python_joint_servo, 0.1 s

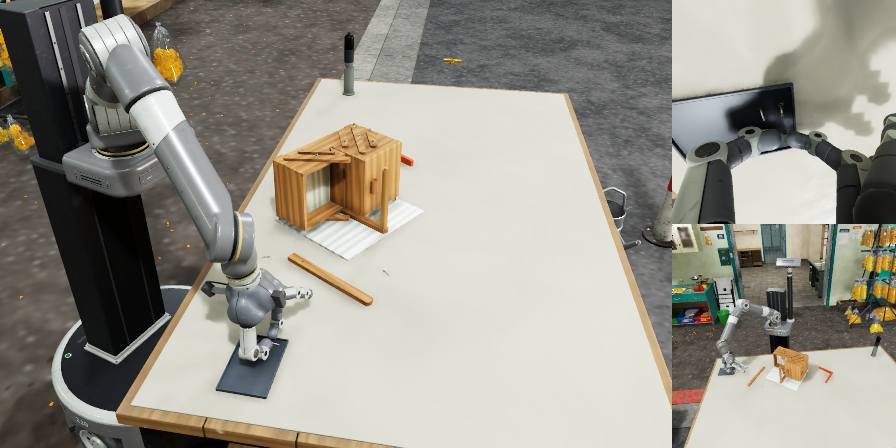R joints 38 49 15 86 -13 53 -140, 641 -239 11, 10 19 -98, -13 98 17, 5, tips 0 -15 157, 30 125 157, 0 13 160, -30 125 157. Torso joints 676. Base. Camera 1168 -934 855, -40 73 -55, 88 48 0
arm.servo_j([0.669, 0.863, 0.270, 1.505, -0.225, 0.917, -2.437])
arm.gripper.move(0.005)
arm.move_thumb(0.000, -0.015, 0.157)
arm.move_index(0.030, 0.125, 0.157)
arm.move_middle(0.000, 0.013, 0.160)
arm.move_ring(-0.030, 0.125, 0.157)
torso.move(0.676)
base.move(0.000, 0.000, 0.000)

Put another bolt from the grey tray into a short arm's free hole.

arm.servo_j([0.669, 0.869, 0.270, 1.504, -0.225, 0.911, -2.436])
arm.gripper.move(0.006)
arm.move_middle(0.000, 0.014, 0.160)
arm.move_ring(-0.030, 0.124, 0.157)
